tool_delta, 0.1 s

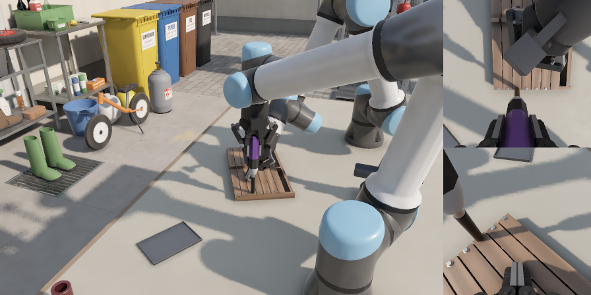R 84 642 1030, -42 77 -47, -75 -1 67, 0. L 85 508 955, 0 100 3, 100 0 7, 27. Camera 1454, -1 47 88, 100 2 0

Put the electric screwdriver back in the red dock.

R488500514500497501500 L500500502499500500491
